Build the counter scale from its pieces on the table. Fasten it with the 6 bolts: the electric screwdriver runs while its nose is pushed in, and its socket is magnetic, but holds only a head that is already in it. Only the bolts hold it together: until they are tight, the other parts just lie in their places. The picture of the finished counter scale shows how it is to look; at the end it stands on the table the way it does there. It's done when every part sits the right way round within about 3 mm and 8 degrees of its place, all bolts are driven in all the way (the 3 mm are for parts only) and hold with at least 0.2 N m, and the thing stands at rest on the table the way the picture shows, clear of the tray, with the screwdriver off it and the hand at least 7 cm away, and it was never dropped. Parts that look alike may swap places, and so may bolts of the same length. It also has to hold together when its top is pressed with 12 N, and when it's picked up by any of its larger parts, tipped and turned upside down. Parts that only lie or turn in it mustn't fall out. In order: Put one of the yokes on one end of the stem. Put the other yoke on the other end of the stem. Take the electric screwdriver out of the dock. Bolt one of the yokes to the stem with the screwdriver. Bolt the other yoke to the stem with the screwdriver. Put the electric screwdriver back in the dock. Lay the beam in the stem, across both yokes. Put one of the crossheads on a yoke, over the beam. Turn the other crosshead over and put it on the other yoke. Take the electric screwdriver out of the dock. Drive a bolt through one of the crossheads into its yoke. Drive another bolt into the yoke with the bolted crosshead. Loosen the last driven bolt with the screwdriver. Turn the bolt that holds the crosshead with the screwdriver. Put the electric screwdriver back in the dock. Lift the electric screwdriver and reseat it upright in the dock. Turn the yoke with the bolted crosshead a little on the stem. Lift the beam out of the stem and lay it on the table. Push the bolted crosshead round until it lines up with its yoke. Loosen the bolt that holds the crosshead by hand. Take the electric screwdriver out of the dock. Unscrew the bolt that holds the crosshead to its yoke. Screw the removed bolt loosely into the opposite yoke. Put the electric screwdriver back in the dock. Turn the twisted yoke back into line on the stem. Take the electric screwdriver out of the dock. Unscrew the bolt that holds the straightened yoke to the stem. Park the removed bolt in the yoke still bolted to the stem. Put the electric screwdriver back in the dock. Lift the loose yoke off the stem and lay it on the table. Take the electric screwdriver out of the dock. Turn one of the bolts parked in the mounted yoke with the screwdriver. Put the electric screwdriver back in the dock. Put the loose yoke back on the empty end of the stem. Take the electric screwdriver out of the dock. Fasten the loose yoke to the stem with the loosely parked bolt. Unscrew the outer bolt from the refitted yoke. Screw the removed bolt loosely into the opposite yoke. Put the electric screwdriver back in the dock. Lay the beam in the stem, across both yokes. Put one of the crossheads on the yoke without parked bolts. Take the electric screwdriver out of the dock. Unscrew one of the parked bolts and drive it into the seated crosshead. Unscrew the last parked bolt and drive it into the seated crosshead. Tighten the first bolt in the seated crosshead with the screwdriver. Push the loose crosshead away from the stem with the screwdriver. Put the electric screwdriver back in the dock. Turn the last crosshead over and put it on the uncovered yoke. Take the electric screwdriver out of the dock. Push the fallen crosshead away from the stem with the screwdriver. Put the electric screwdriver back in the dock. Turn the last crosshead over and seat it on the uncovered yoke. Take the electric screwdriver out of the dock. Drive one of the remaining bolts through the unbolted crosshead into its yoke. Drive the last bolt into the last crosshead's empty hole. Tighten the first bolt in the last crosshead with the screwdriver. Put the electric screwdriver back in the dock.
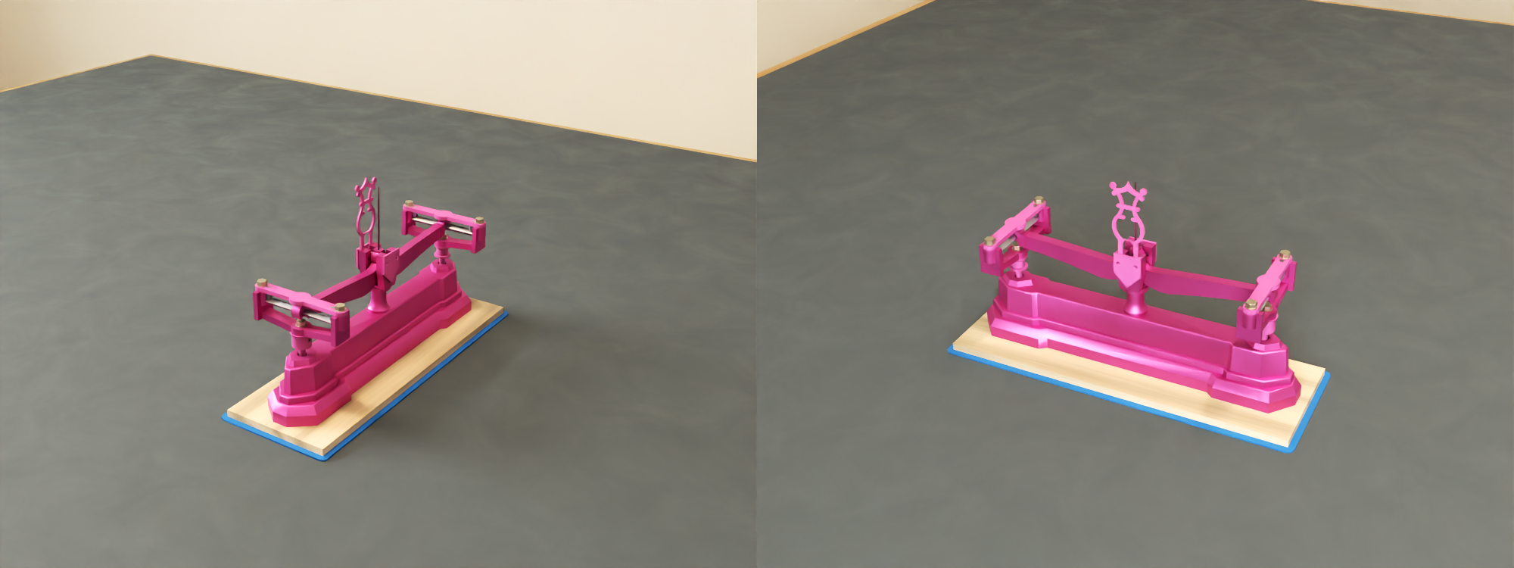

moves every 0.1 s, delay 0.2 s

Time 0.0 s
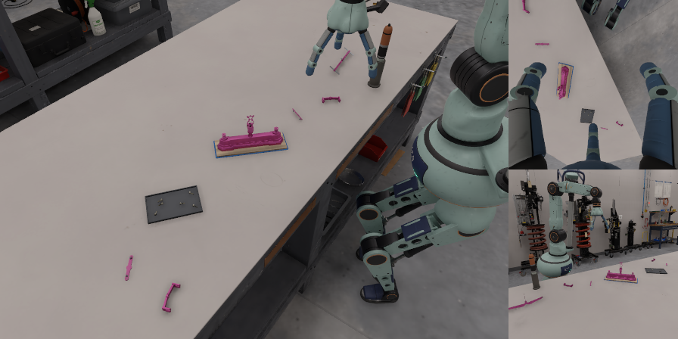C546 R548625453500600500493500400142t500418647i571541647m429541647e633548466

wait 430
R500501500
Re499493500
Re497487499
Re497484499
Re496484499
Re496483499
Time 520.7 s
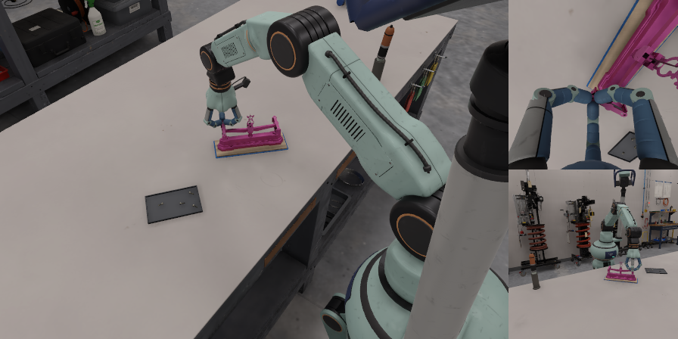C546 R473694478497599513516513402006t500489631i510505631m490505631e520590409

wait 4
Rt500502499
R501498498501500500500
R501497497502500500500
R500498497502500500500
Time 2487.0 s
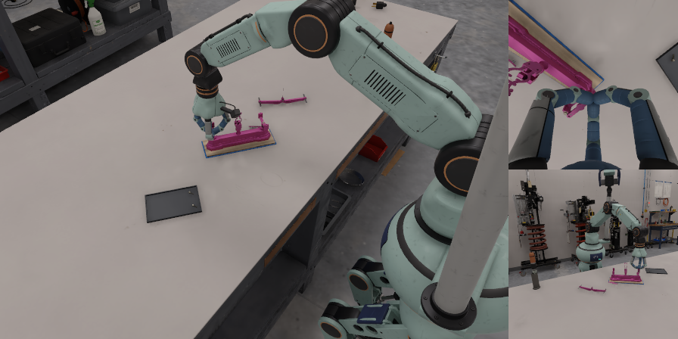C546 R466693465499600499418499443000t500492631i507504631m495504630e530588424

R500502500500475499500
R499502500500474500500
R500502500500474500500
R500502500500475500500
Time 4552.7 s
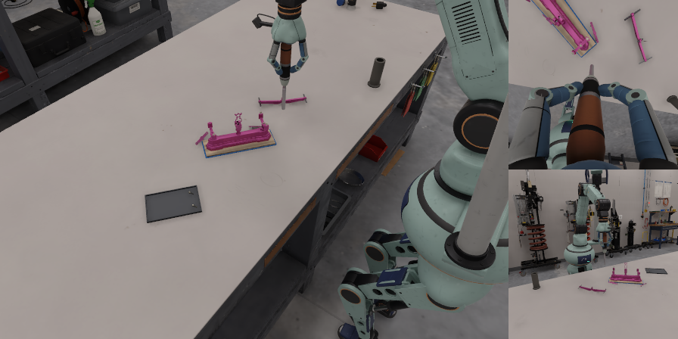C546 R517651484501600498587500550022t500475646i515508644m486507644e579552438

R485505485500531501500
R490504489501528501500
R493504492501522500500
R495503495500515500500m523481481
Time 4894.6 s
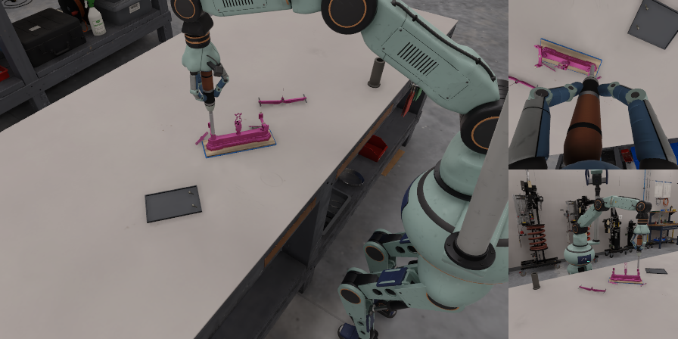C546 R465656464502600502403503475022t500475645i515507644m486506644e545581435

R502499498500456500500
R502499498500456500500
R502499498500456500500
R503499499500456500500
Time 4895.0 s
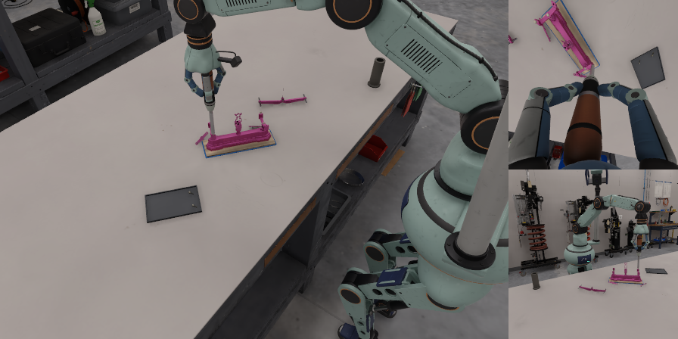C546 R465656464500600503434502425022t500475645i515507644m486506644e547579435

R503499499500456500500
R503499500500455500500
R503499500500459500500
R502499500500467500500
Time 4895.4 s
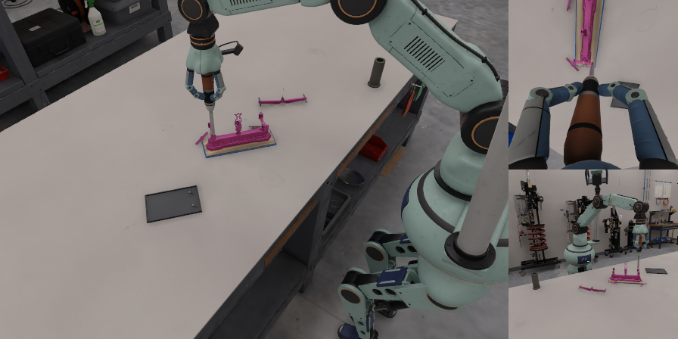C546 R466656463498600502505502400022t500475645i515507644m486506644e549576435

R502498500500478500500
R501498500500489500500
hold
hold
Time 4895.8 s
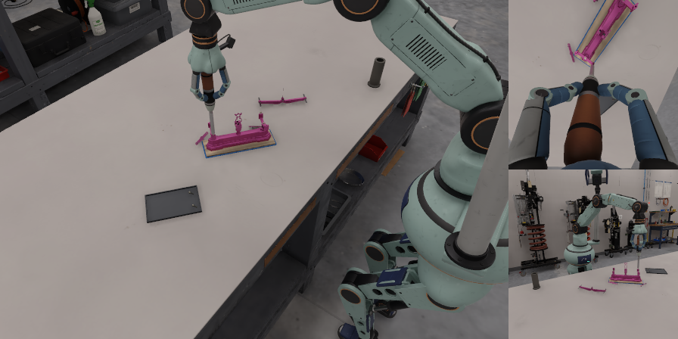C546 R467656463497600501540502408022t500475645i515507644m486506644e549575435

hold
hold
hold
hold
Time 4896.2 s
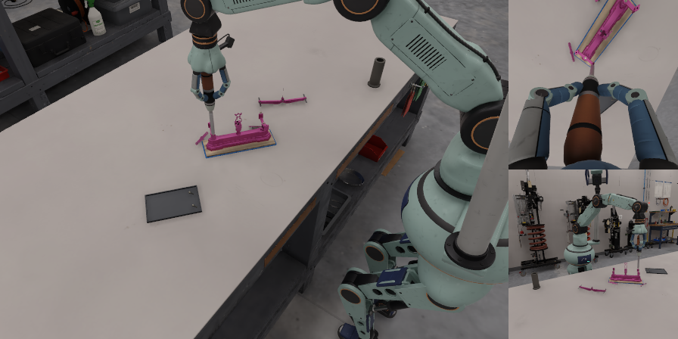C546 R467656463497600501540502408022t500475645i515507644m486506644e549575435

hold
hold
hold
hold
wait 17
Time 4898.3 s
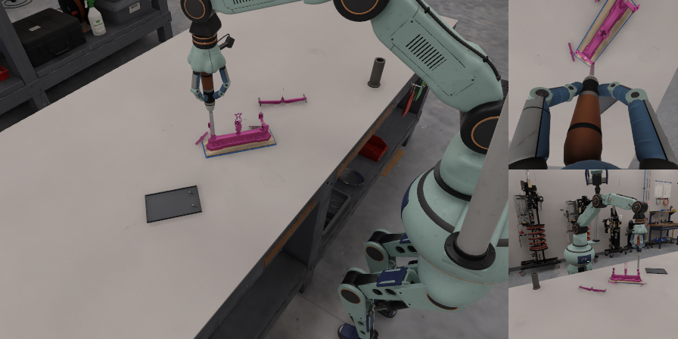C546 R467656463497600501540502408022t500475645i515507644m486506644e549575435

hold
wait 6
R500497499
R500494499
R500491500
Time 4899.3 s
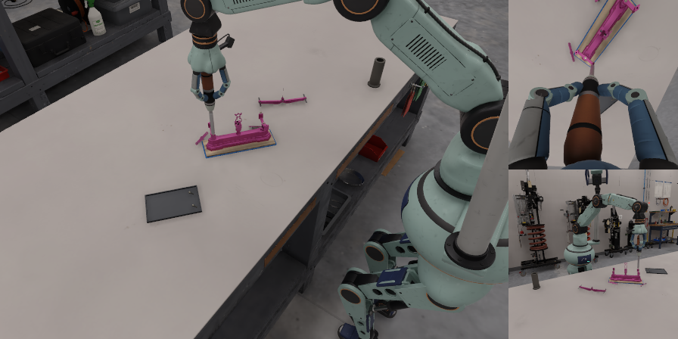C546 R467656463498600501540502408022t500475645i515507644m486506644e549575435

R500489500
R500487500
R500488499
R500489499
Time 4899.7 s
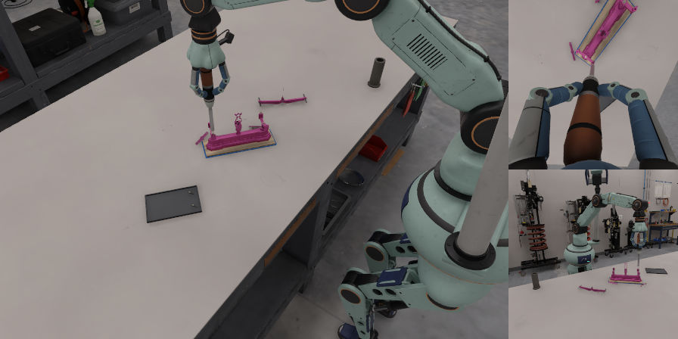C546 R467652463497600501540502408022t500475645i515507644m486506644e550575434

R500492499
R500495499
hold
hold
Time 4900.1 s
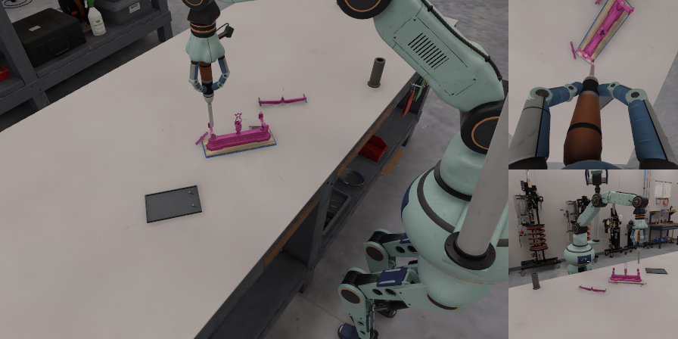C546 R467649463497600501540502408022t500475645i515507644m486506644e550574434

hold
hold
hold
hold
hold
hold
hold
hold
hold
hold
hold
hold
hold
Rm522480480
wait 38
R500499501501504500500
R501499501500509500500
R501499500499515500500
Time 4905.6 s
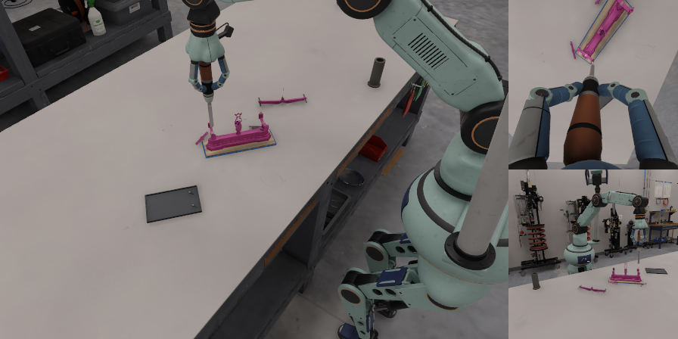C546 R467649463498600501539502408022t500475645i515507644m486506644e550574434

R500500500499521500500
R500501500500527500500
R500501501500531501500
R500500501499532501500
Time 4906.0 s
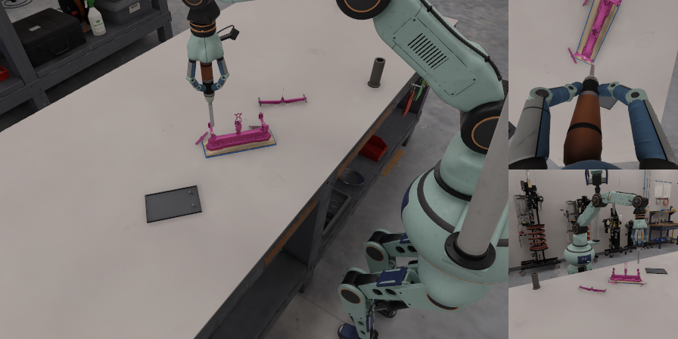C546 R467649463498600502507502400022t500475645i515507644m486506644e550574434

R500500501498533501500
R500500501499533501500
R500500501499532500500
R500500501499532500500
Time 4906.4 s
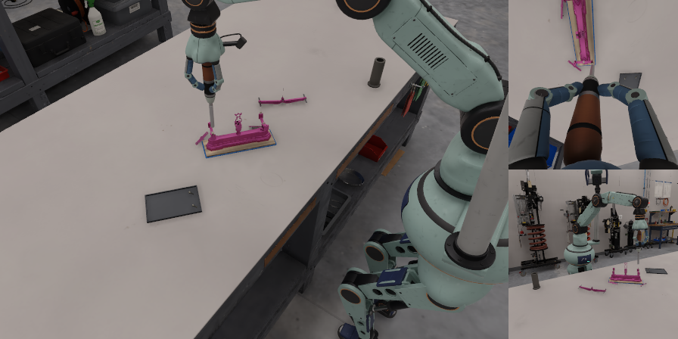C546 R467650463497600501458500409022t500475645i515507644m486506644e550574434

R500501501499533501500
R500500501499533501500
R501500501499533500500
R501500502499533500500
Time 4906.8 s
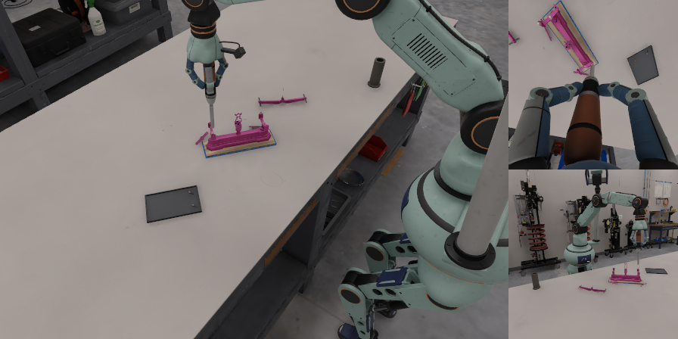C546 R467650464497600501419498441022t500475645i515507644m486506644e550575435

R500501501499532501500
R500501501498533501500
R501501501498533500500
R501500501499532500500
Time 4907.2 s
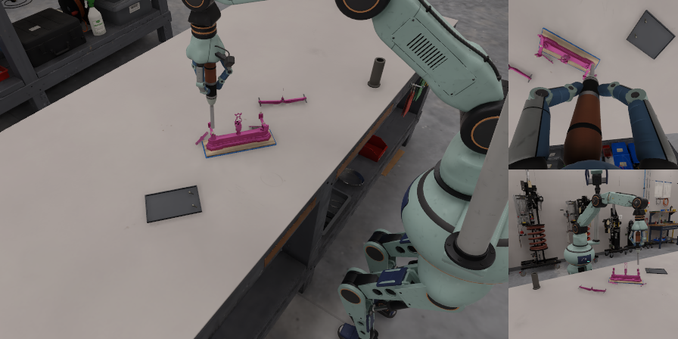C546 R467651464497600501402497481022t500475645i515507644m486506644e550575435

R501500501499533500500
R501500501499533500500
R501501501499533500500
R501501500499533500500
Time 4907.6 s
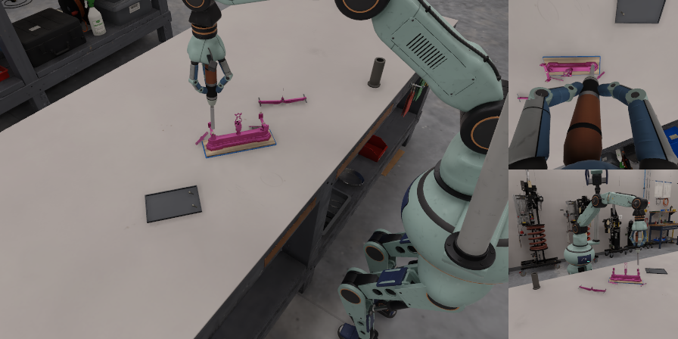C546 R467651465497600500407498537022t500475645i515507644m486506644e550575435

R501500500499533501500
R501500500499533501500
R502500501498533500500
R501501501498533500500
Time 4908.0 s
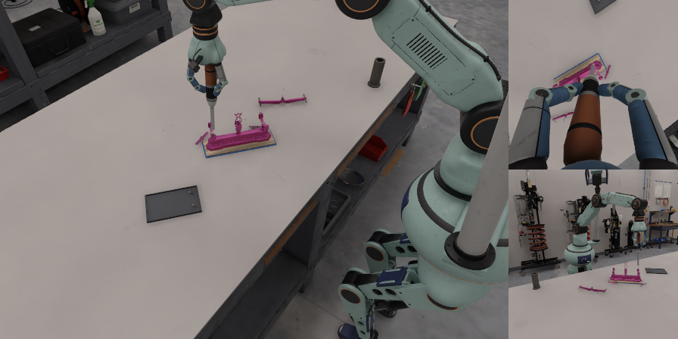C546 R468652465497600500432498573022t500475645i515507644m486506644e550575435

R501501500499532500500
R501500499499532500500
R501500499499533500500
R501501500499533500500
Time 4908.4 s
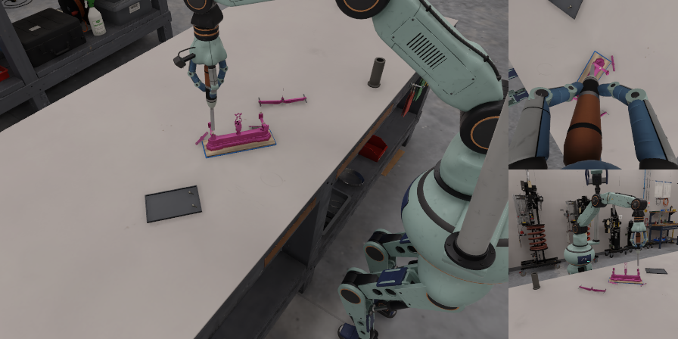C546 R468653465497600500482500598022t500475645i515507644m486506644e550575436

R501501500498533500500
R501500500498533500500
R501500499499533500500
R501500499499533500500
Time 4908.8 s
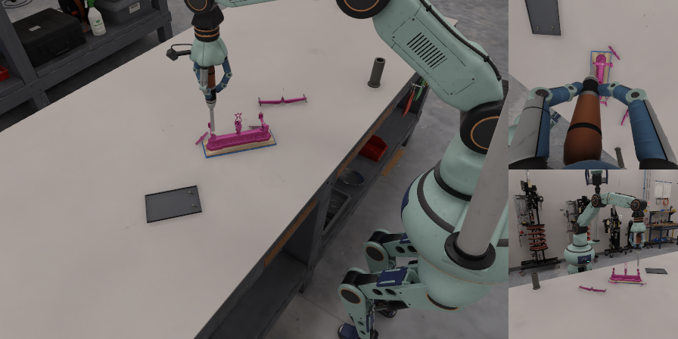C546 R468653465497600499526502596022t500475645i515507644m486506644e550575436

R500500499499532500500
R500501500499533500500
R500501500499533499500
R500500500499532499500
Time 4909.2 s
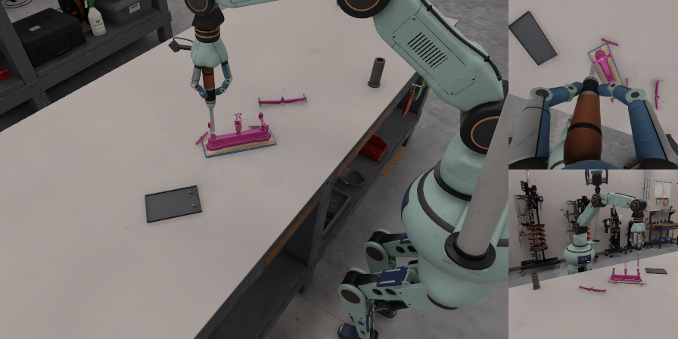C546 R469654465497600499570503572022t500475645i515507644m486506644e551574436

R500500499499532500500
R500500499499529500500
R500500500499524500500
R500500500499517500500
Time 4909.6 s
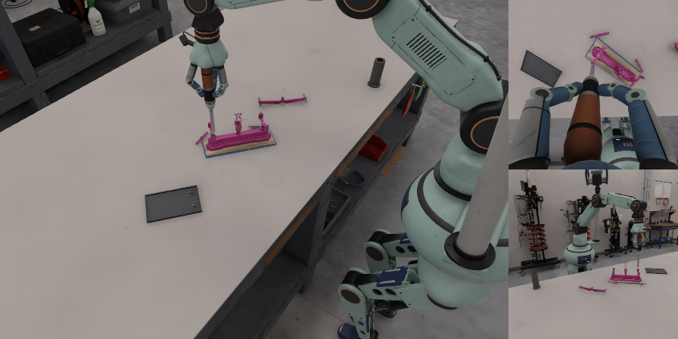C546 R469654465498600499597503525022t500475645i515507644m486506644e550575436

R500500500500511500500
R500500500500506500500
R500499499
hold
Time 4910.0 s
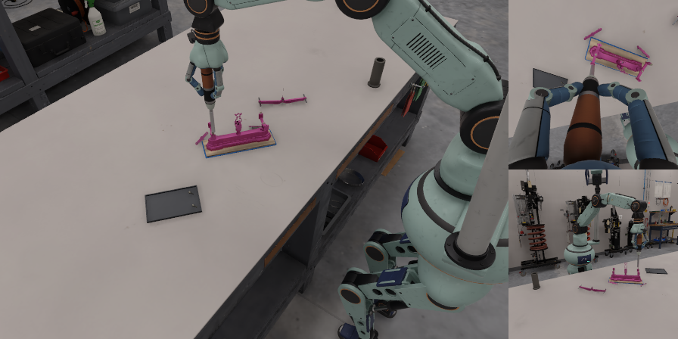C546 R468655465498600499600503506022t500475645i515507644m486506644e550575436

hold
hold
hold
hold
hold
hold
hold
hold
hold
Rm522480481
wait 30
Ri476481481
hold
R500500501
R500501501
R500502501
R500503500
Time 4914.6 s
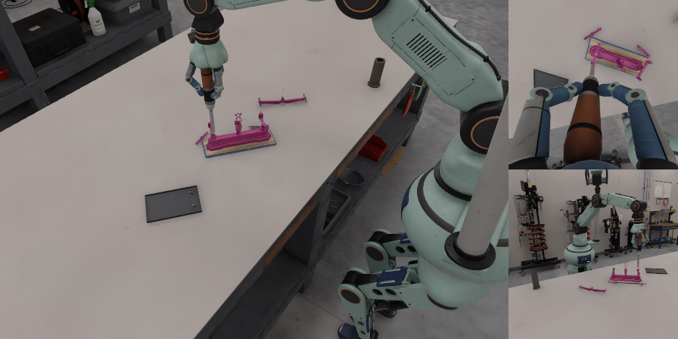C546 R468655465498600498600503506022t500475645i515507644m486506644e550575436

R500503500
R500499500
hold
hold
